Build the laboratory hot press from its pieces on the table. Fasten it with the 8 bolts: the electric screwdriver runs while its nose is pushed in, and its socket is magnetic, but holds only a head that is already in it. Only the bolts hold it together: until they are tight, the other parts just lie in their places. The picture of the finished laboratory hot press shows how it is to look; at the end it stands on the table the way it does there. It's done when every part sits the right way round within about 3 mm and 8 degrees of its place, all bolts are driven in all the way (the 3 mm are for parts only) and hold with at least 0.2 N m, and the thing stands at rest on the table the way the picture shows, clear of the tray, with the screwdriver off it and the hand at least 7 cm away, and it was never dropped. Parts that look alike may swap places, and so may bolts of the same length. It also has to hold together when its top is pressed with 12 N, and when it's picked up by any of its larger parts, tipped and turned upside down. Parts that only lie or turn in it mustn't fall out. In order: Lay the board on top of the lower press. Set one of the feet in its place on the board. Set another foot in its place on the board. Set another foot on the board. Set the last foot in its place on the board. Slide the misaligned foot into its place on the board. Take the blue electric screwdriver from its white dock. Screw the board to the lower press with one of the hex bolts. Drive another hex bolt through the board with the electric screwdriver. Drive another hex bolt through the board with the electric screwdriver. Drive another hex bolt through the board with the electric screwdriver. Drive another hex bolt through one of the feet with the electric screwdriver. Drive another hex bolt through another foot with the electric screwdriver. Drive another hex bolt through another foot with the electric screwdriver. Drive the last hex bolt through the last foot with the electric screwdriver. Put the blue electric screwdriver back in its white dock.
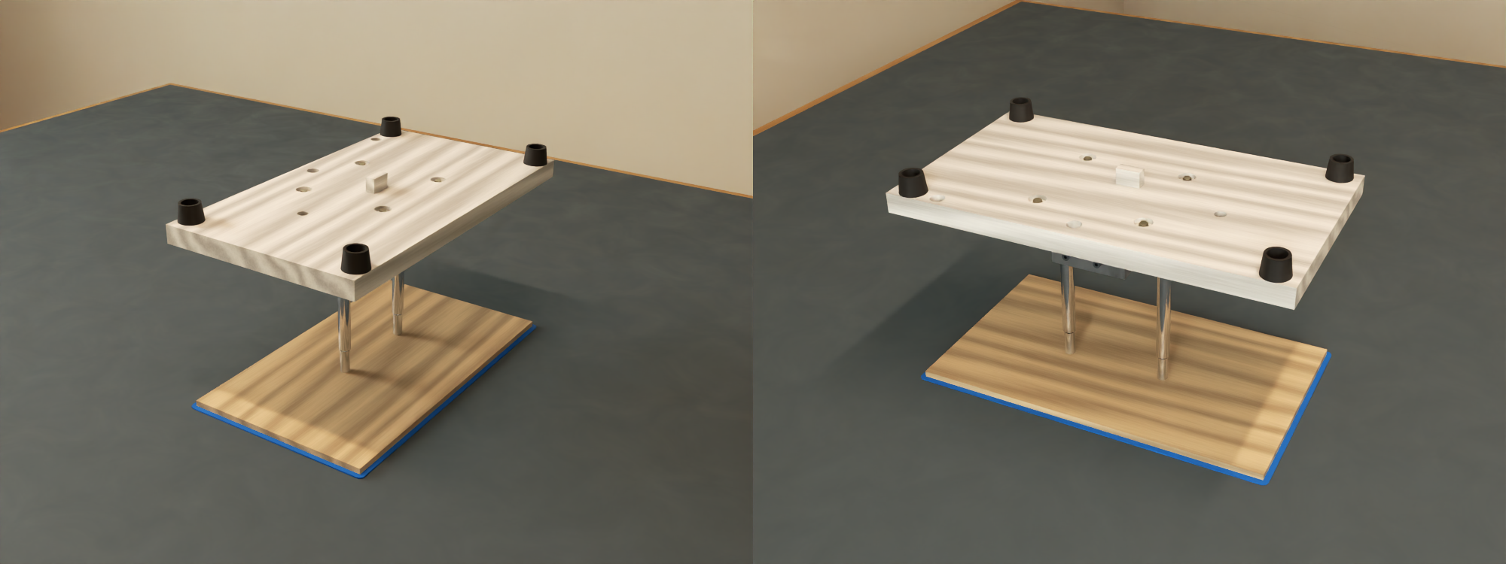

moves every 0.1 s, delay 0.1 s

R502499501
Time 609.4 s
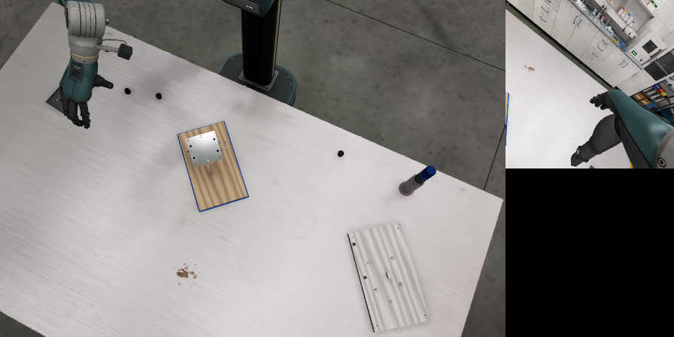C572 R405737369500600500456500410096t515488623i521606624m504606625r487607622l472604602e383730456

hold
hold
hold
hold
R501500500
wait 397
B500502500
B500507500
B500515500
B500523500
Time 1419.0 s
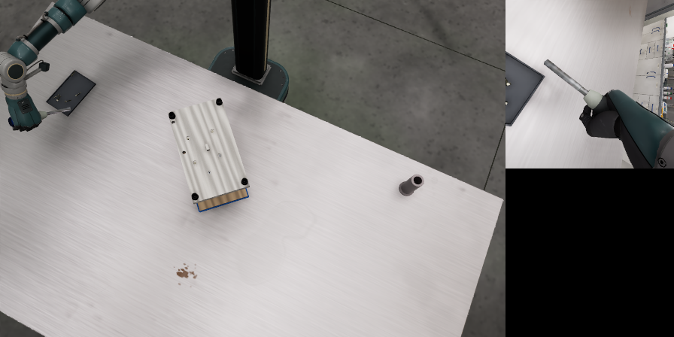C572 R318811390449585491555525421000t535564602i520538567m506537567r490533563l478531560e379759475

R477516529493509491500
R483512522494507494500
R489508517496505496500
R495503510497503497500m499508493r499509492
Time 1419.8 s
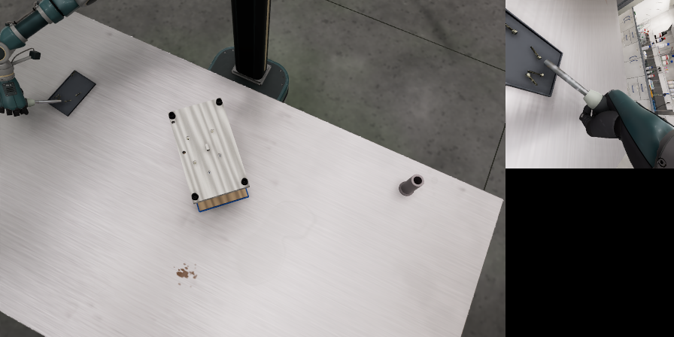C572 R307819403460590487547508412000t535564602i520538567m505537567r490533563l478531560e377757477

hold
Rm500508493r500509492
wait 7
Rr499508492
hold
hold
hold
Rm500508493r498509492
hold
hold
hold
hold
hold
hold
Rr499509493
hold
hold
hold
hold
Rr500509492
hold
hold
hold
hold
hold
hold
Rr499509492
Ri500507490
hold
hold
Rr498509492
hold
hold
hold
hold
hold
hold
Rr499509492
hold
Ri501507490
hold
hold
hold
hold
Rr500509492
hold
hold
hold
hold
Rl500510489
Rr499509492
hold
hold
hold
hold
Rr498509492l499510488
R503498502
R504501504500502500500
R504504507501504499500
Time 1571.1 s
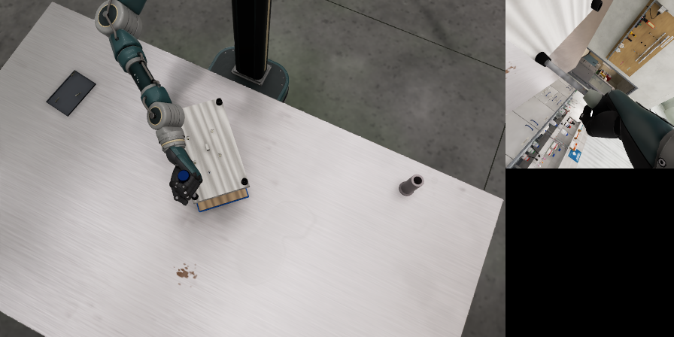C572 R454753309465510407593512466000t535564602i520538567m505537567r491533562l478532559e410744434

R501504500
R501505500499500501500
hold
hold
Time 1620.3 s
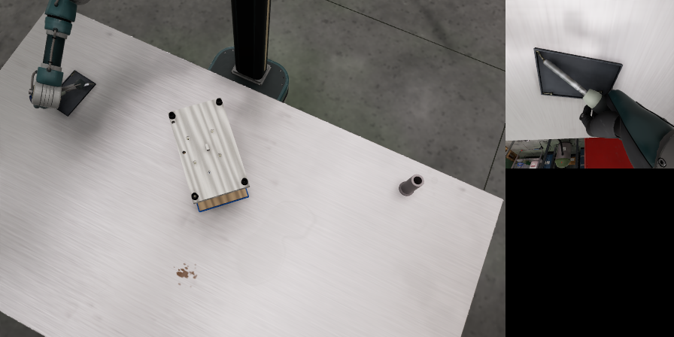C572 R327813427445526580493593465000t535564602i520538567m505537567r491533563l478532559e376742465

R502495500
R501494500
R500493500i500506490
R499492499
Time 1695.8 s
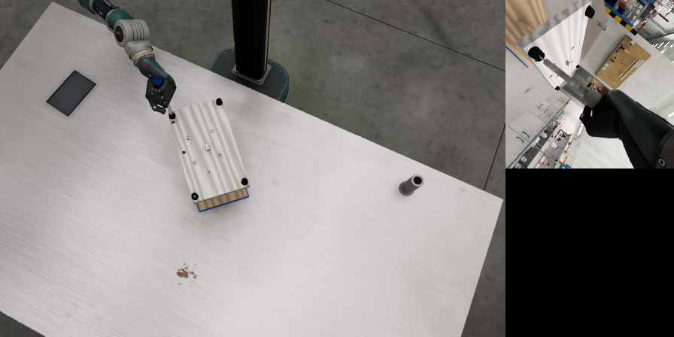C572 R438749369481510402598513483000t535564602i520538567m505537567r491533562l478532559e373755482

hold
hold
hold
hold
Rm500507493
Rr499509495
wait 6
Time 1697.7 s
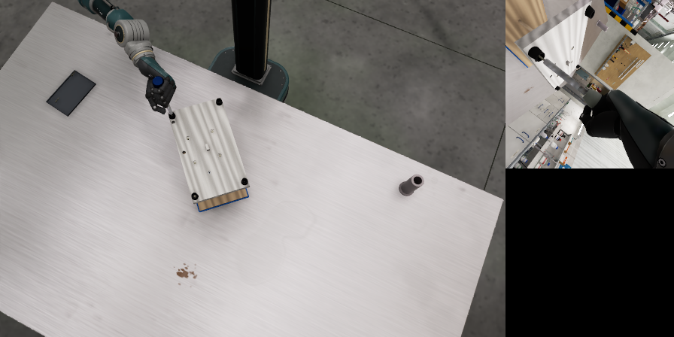C572 R438749369481510402598513483000t535564602i520538567m505537567r491533562l478532559e373755482

hold
hold
Rm500508493
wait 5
Rl500508490
hold
hold
hold
hold
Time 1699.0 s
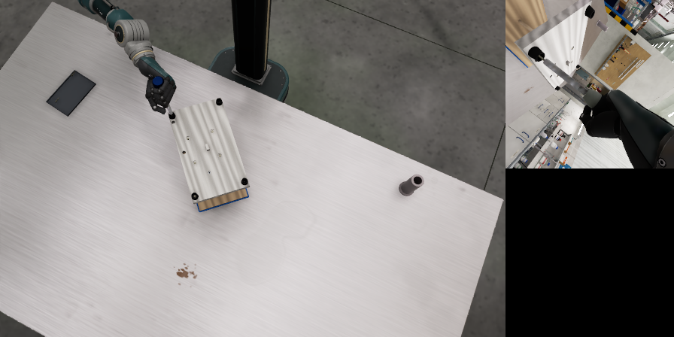C572 R438749369481510402598513483000t535564602i520538567m506537567r491533562l478532559e373755482

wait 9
Rr499510496
hold
hold
hold
R503500501l501508489
hold
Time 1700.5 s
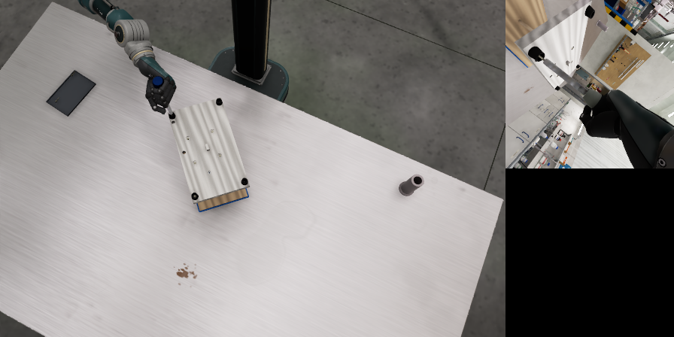C572 R438749369481510402598513483000t535564602i520538567m506537567r491533562l478532559e374755482

R503500501
R502499502
R501500502l500508489
R500500502r499509495
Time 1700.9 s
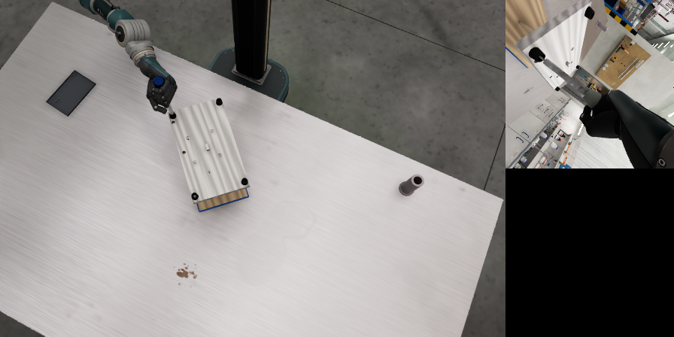C572 R438750369481510402598513483000t535564602i520538567m506537567r491533562l478532559e374755482

R499500500
R499499499
R500500498
R502500498
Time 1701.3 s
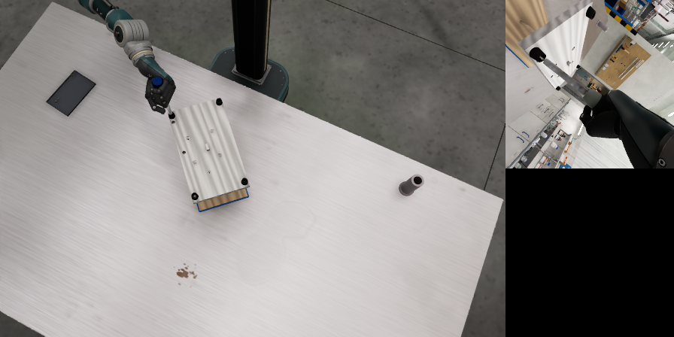C572 R437750369481510402598513482000t535564602i520538567m506537567r491533562l478532559e373755482

R505500498
R505499500
R505500502
R503500503
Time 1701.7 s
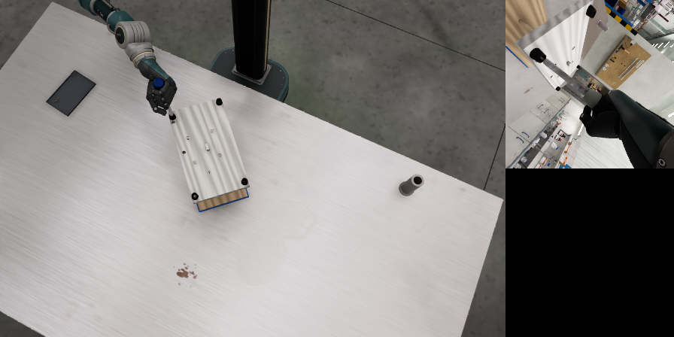C572 R438750369481510402598513483000t535564602i520538567m506537567r491533562l478532559e374755482

R501500503
R499500502
hold
R501500500r498509495
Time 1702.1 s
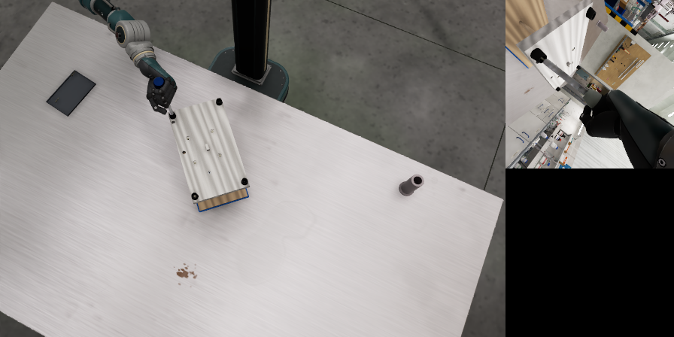C572 R438751369481510402598513483000t535564602i520538567m506537567r491533562l478532559e374755482

R501500500
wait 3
Rm499508493
hold
Re494486499
hold
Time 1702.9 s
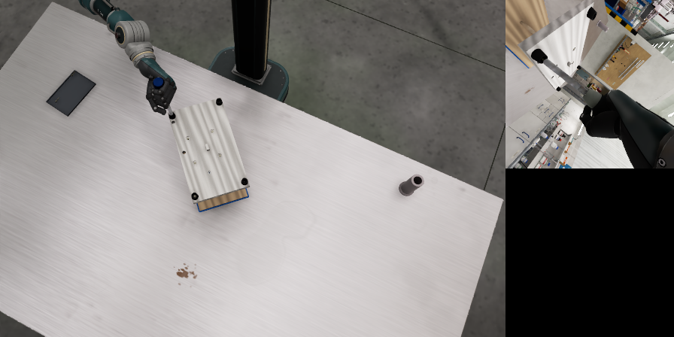C572 R438751369481510402598513483000t535564602i520538567m505537567r490533562l478532559e373754482

Rr499510496
hold
R502500501
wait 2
Rm500507493
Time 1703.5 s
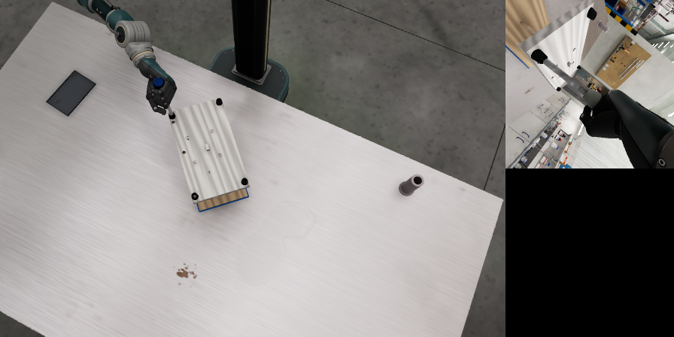C572 R438751369481510402598513483000t535564602i520538567m505537567r491533562l478532559e372752482

Rr499509495
hold
hold
Ri501506490l501508489
hold
hold
Rm500508493
hold
hold
hold
hold
hold
Ri500506490
Rl500508489
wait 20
Rr499510496
hold
Rl501508489
Rm501508493
hold
hold
hold
Rm500507493
hold
Rm499507493
hold
Rl500508489
R501500501r499509495
R500500501
R500500501
R500500500
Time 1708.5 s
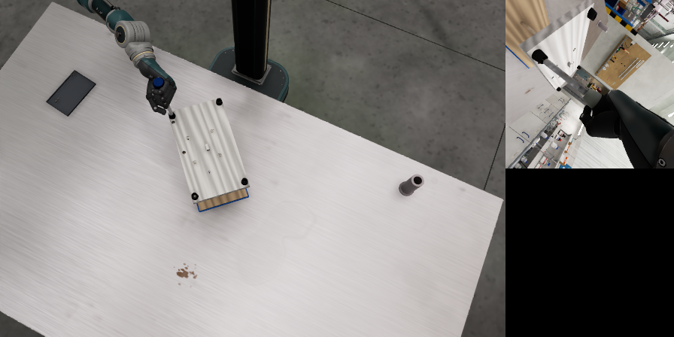C572 R437751369481510402598513483000t535564602i520538567m505537567r491533562l478532559e372752483

R501500499
R502500499
R504500500
R504500501
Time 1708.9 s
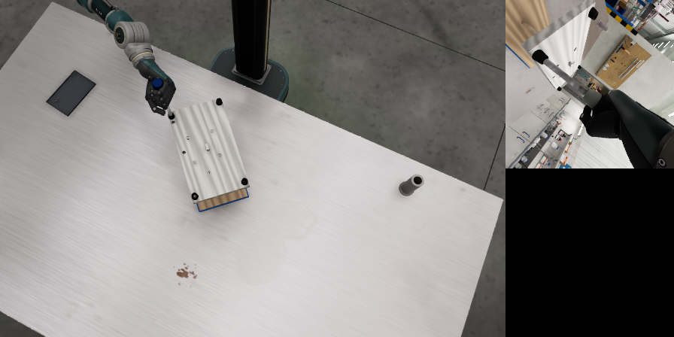C572 R437751369481510402598513483000t535564602i520538567m505537567r491533562l478532559e372753482

R504500502
R502500503
R501500503
R500500502
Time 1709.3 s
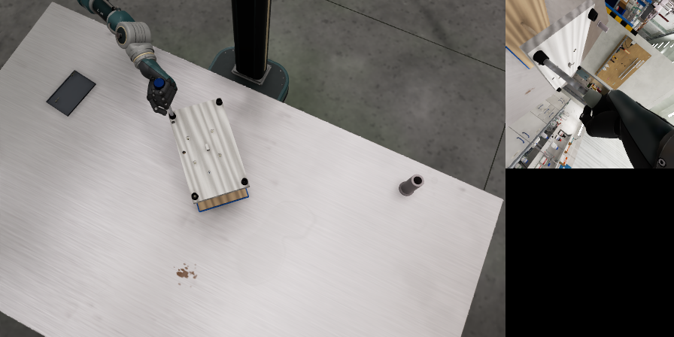C572 R438752369481510402598513483000t535564602i520538567m505537567r491533562l478532559e373753483

R500500501
R500500500r498509496
R501500499
hold
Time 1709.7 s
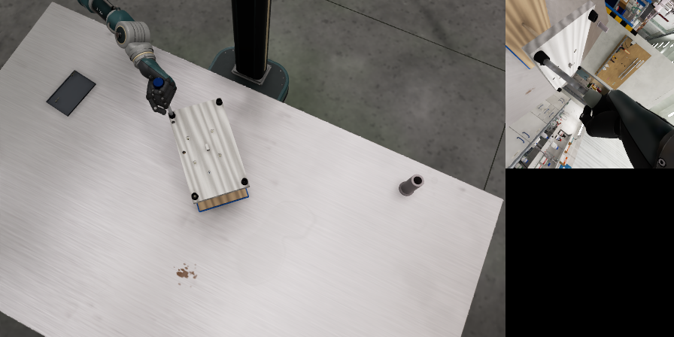C572 R437752369481510402598513483000t535564602i520538567m505537567r491533562l478532559e372753483

hold
hold
hold
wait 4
Rr499510496e495489499
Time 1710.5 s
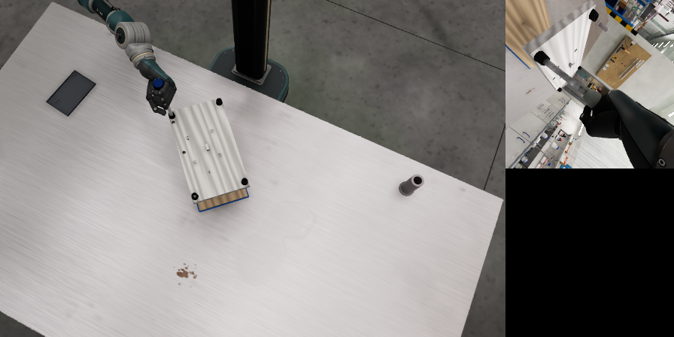C572 R437752369481510402598513483000t535564602i520538567m505537567r490533562l478532559e373753483

hold
Rm500508494
hold
Rl501508489
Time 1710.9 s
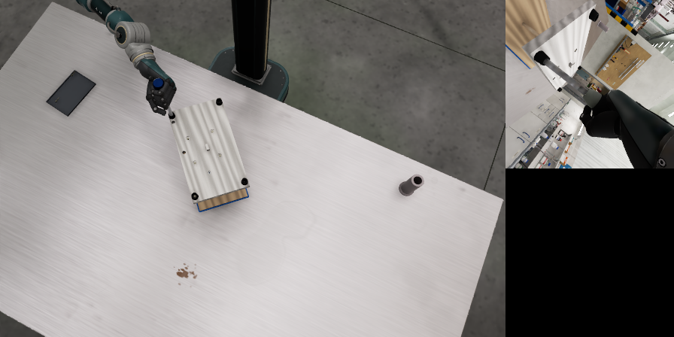C572 R437752369481510402598513482000t535564602i520538567m505537567r491533562l478532559e371751482

Rr499509495
hold
hold
Rm500507493
hold
hold
hold
hold
hold
hold
Rl500508489
Ri501506489
hold
hold
hold
hold
hold
Ri500506490
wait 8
Rm499507493
hold
hold
hold
Rr499510496
hold
hold
hold
hold
Rm500508493
hold
hold
hold
hold
Rl501508489
hold
hold
hold
hold
Rm500508493
hold
hold
R503500501
R503501501
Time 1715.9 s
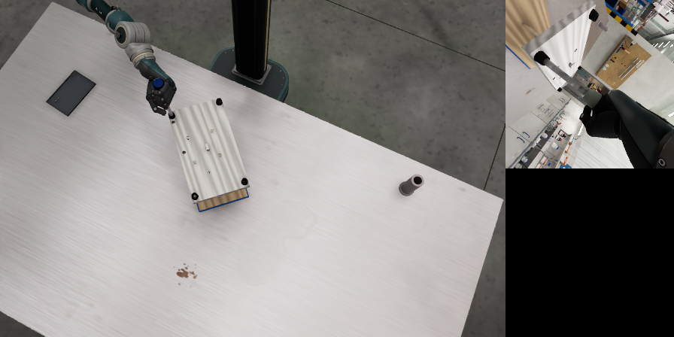C572 R437752369481510402598513482000t535564602i520538567m505537567r491533562l478532559e372751482

hold
R502502501
R501502501
R500501501
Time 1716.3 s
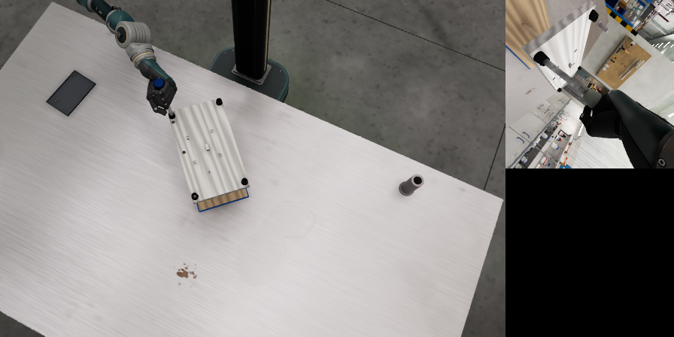C572 R438752369481510402598513483000t535564602i520538567m505537567r491533562l478532559e372751482

Rr498509495l500508490
R500501500
R501501499
hold
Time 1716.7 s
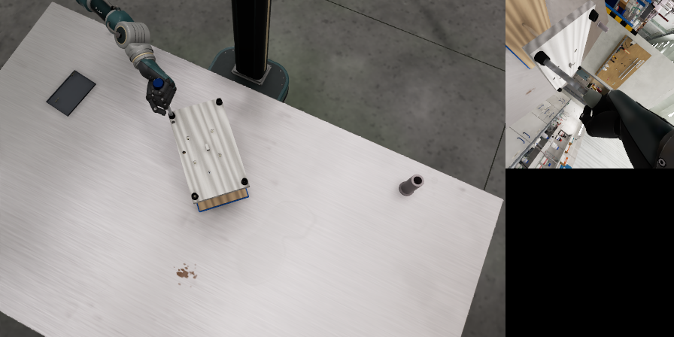C572 R437752369481511402598513483000t535564602i520538567m505537567r490533562l478532559e371750482

R502500500
R503500500
Rr499509495
R503500501
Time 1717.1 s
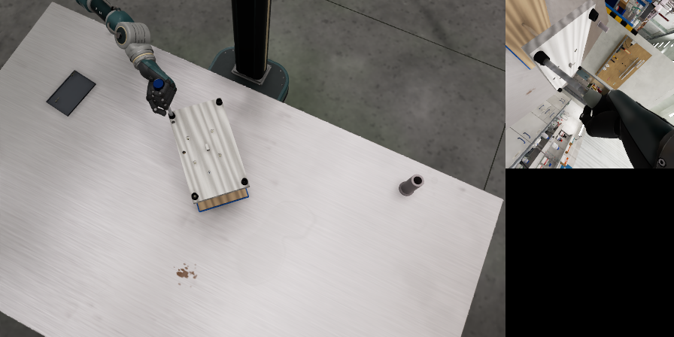C572 R437752369481511402598513483000t535564602i520538567m505537567r490533562l478532559e372750482

R502500502
Rl501508489
hold
R501500501
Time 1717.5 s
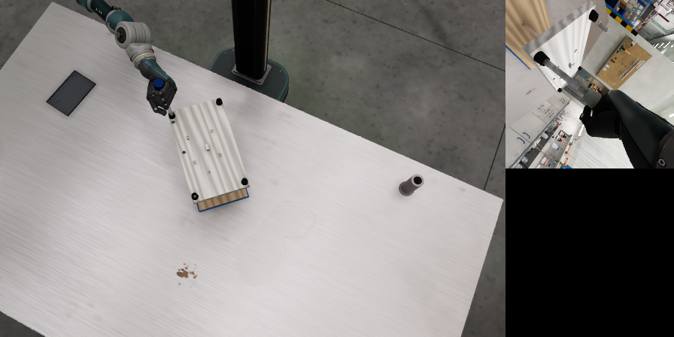C572 R438752369481511402598514483000t535564602i520538567m505537567r490533562l478532559e372750482

hold
Rr500510496
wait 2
Re497494500
hold
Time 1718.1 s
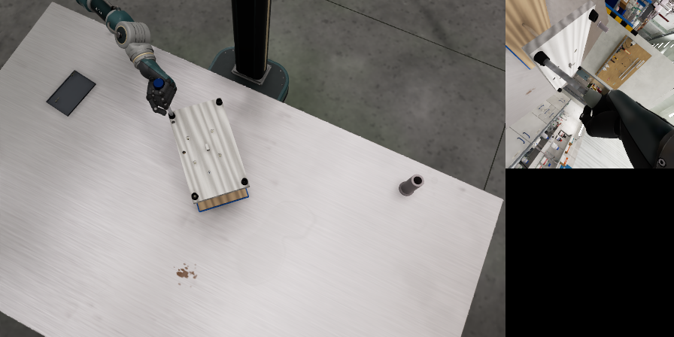C572 R437752369481511402598513483000t535564602i520538567m505537567r491533562l478532559e371750482

Rr498509496
hold
R502502500
R502503500499500500500
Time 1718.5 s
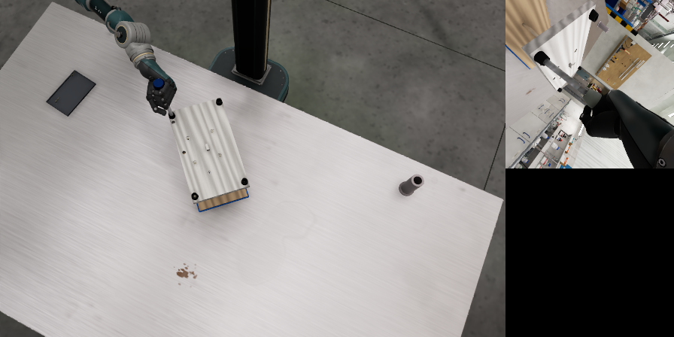C572 R437752369481511402598513483000t535564602i520538567m505537567r491533562l478532559e371749482

R501503501
R501503501
R501503500499500500500i501506491m501508493
R502503500
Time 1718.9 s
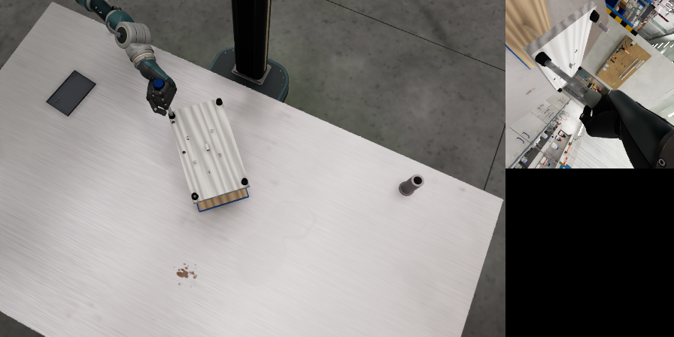C572 R437753369481510402598513483000t535564602i520538567m506537567r490533562l478532559e371749482

R502503500
R502503500498500501500
Rm500508493
R501503500
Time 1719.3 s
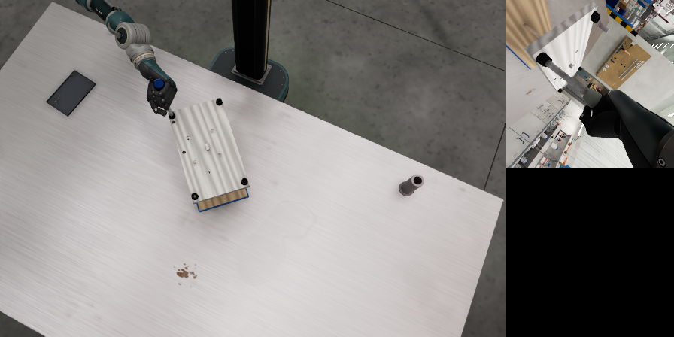C572 R438753369482510402598514483000t535564602i520538567m506537567r490533562l478532559e371750482

hold
R501503500i500506491m499508493l500508489
R501503500
hold
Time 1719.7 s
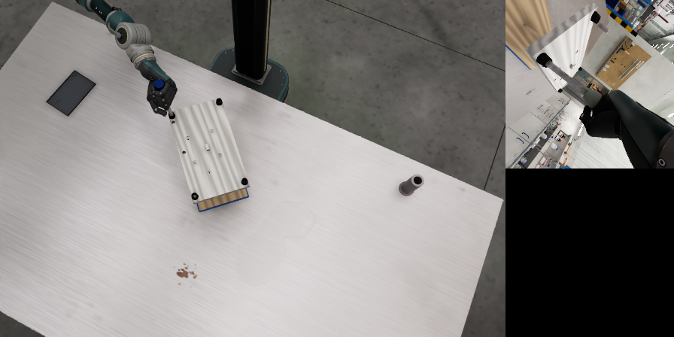C572 R438753369482510402598514483000t535564602i520538567m505537567r490533562l478532559e371750482

R501503500
hold
R501503500r500509495
hold
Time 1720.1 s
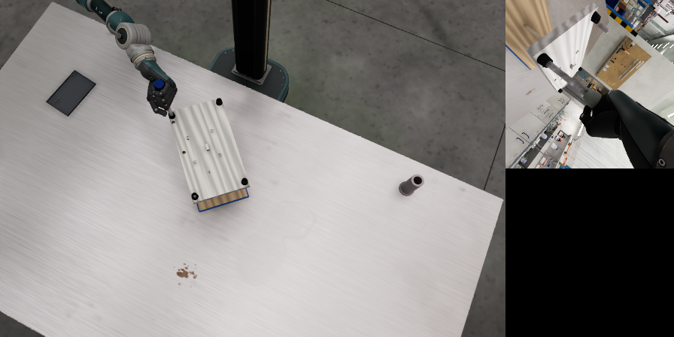C572 R438753369482510402598513483000t535564602i520538567m505537567r491533562l478532559e371750482

R501503500
hold
R501503500
hold
